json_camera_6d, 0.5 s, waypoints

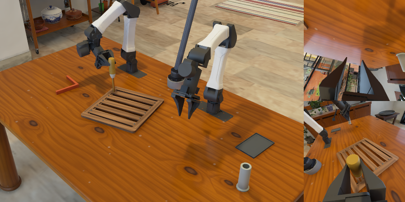R -202 -193 1885, 54 73 -42, -81 32 -48, 31. L 137 58 1547, -30 96 3, 85 27 -46, 40. Camera 1026, -2 -84 -54
{"right": {"position": [-0.202, -0.193, 1.885], "rotation": [0.221, -0.600, -0.769, -0.813, 0.321, -0.485], "gripper": 0.031}, "left": {"position": [0.137, 0.058, 1.547], "rotation": [0.445, 0.114, 0.888, 0.845, 0.274, -0.459], "gripper": 0.040}}

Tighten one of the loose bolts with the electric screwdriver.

{"right": {"position": [-0.202, -0.197, 1.884], "rotation": [0.225, -0.600, -0.768, -0.817, 0.313, -0.484], "gripper": 0.021}, "left": {"position": [0.136, 0.058, 1.548], "rotation": [0.447, 0.110, 0.888, 0.844, 0.275, -0.460], "gripper": 0.040}}
